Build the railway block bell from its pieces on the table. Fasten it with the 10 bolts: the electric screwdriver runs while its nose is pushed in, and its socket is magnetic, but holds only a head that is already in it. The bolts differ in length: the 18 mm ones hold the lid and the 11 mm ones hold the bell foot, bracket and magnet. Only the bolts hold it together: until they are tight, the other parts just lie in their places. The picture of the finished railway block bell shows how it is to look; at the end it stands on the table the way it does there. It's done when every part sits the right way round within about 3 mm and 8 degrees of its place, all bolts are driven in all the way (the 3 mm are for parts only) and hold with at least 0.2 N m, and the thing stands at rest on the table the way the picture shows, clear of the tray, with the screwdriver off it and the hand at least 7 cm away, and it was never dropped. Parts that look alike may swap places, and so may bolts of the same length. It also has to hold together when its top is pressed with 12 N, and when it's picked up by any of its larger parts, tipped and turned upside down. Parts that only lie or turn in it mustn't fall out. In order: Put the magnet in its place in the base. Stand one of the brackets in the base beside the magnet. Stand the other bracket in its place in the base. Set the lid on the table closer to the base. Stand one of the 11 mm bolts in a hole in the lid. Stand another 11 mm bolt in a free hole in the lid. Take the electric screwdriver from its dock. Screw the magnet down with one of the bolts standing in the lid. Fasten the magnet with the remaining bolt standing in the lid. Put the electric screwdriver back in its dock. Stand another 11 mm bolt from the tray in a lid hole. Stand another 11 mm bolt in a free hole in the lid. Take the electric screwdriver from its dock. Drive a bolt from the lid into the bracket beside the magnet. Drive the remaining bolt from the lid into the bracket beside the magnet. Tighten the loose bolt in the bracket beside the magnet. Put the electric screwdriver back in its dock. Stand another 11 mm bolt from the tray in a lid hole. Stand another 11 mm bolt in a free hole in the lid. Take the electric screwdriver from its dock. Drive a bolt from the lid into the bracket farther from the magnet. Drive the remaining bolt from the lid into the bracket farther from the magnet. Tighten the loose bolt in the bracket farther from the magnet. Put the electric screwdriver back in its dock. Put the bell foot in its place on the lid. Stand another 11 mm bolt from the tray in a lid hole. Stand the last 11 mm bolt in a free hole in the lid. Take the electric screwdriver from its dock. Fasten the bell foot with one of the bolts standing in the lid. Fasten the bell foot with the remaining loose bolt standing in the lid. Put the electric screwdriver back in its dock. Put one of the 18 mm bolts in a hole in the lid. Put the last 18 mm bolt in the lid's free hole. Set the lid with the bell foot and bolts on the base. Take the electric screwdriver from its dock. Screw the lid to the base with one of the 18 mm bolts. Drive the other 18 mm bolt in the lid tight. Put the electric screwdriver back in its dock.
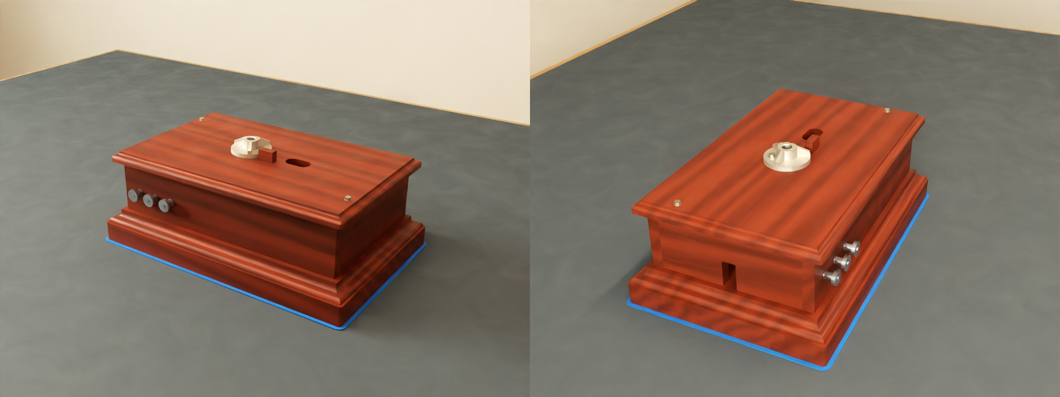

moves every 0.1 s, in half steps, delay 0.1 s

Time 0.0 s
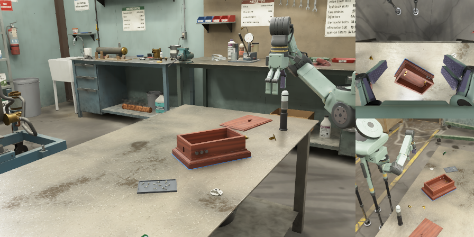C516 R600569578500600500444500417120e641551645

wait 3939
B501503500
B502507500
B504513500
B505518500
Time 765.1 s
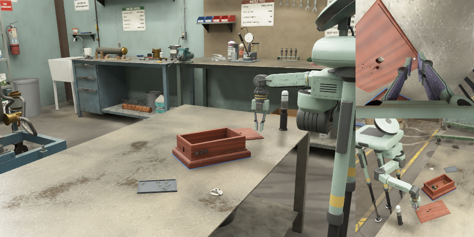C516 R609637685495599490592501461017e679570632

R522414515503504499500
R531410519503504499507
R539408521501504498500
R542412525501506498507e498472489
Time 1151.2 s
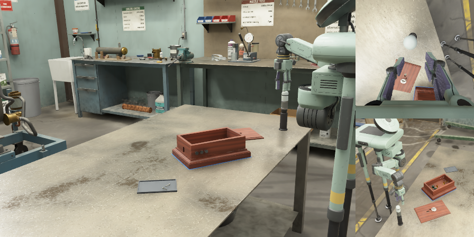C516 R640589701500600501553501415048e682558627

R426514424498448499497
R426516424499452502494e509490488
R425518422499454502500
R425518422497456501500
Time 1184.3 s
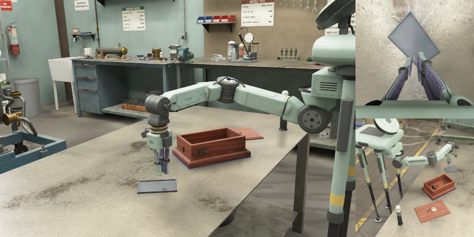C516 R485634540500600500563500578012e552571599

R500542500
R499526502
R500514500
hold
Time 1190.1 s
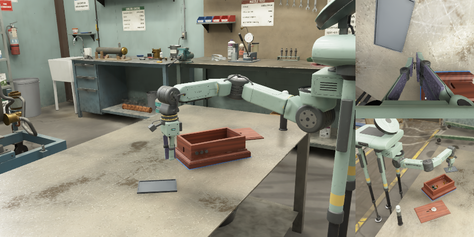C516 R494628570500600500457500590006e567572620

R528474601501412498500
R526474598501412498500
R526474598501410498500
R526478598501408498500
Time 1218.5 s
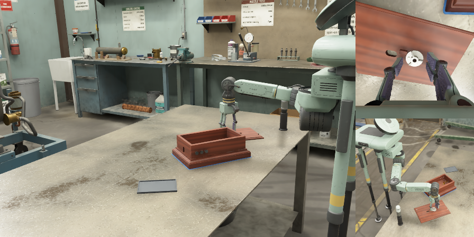C516 R568642688500600500408500460057e648592648

R500516500
R500510500
hold
R502502501500500500490
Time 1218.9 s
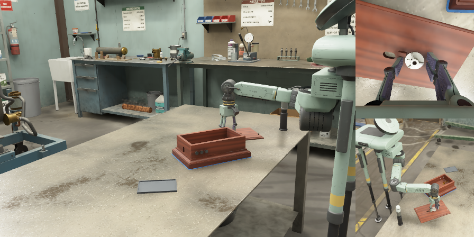C516 R568645688500600500408500460057e648594648

R500502500500500500490
R500502500500500500490
R500504500500500500460
R500504500500500500460
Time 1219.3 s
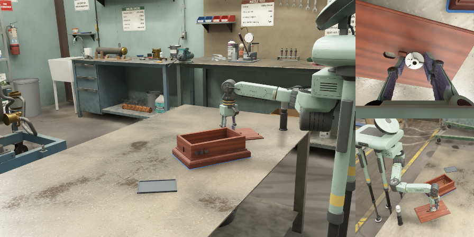C516 R568644688500600500408500460047e648593648

R500502500500500500490
R500504500500500500490
R500504500500500500490
R500504500500500500490
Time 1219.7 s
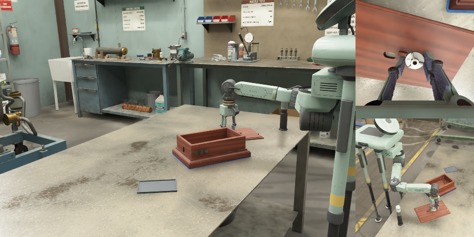C516 R568644688500600500408500461044e649593648

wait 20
R500500500
R500492500
R500474500
R500452500e496484500
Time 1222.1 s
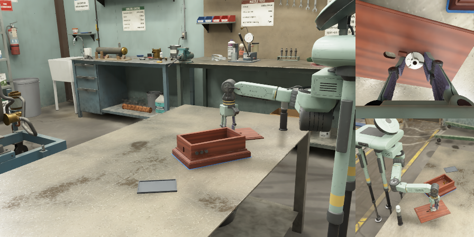C516 R568644688500600500408500461044e649593648

R498428499
R498420499e494444500
R498416499e495426496
R497418492500498500500e496422494
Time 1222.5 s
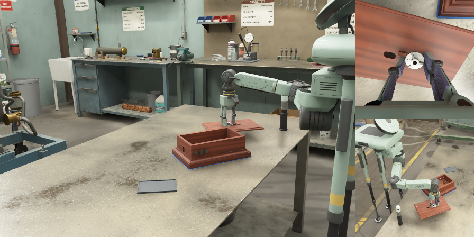C516 R568629688500600500408500461044e647586648

R490430481e495434492
R483440468500496500500
R476464450500494500500
R470476439500494500500
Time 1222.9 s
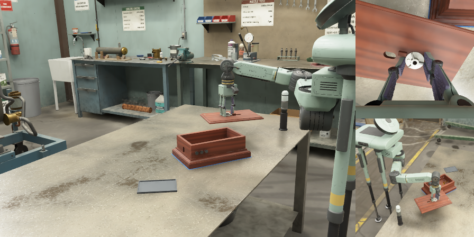C516 R565615683500600500409500458044e646573647

R467486431500494500500
R462490425500494500500
R462492425500494500500
R462494425498494499500
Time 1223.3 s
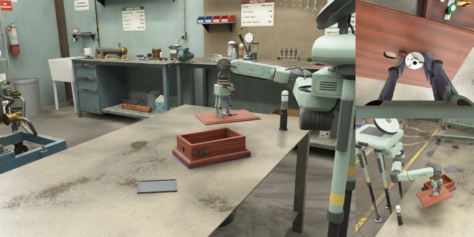C516 R558613668500600501411500455044e644570647

R462494425498494499500
R460492420500494500500
R463492424500496500500
R463496424499496502500
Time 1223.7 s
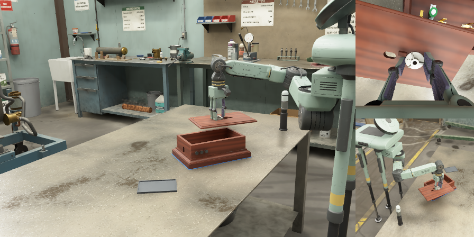C516 R549612649500600500413501451044e637568647

R462498425499494502500
R464496426500494500500
R463496424498494499500
R463500428498494499500
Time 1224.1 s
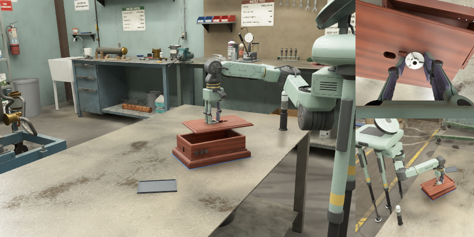C516 R540612633500600500415500447044e628567647

R467504436500494500500
R470508444500494500500
R480514458499494502500
R487520472
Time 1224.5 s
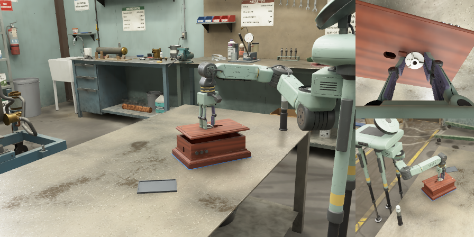C516 R535614621500600500417501444044e621566646

R494520487
R500514496
R500508500
hold
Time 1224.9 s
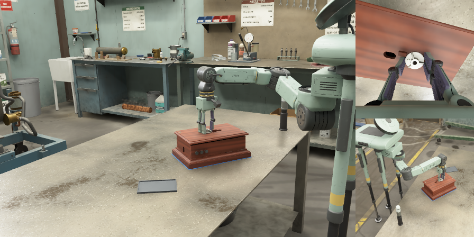C516 R534618619500600500418500443044e619568646

R500500500
hold
hold
hold
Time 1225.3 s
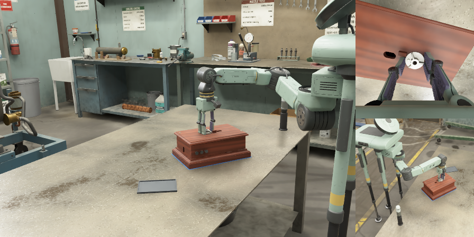C516 R533618619500600500418500443044e619568646

hold
hold
hold
hold
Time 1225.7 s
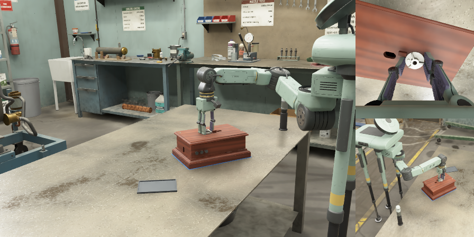C516 R533618619500600500418500443044e619568646

hold
hold
hold
hold
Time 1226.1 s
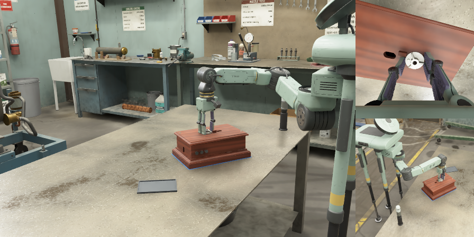C516 R533618619500600500418500443044e619568646

hold
hold
hold
hold
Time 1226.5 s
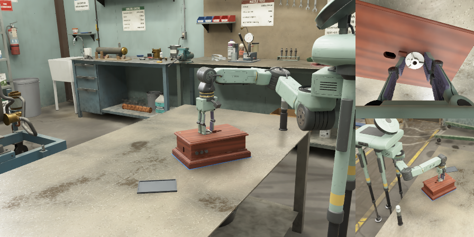C516 R533618619500600500418500443044e619568646

hold
hold
hold
R500500500
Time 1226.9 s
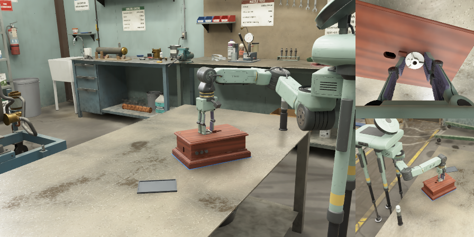C516 R533618619500600500418500443044e619568646

R500502500
R500504500
R500504500
R500502500
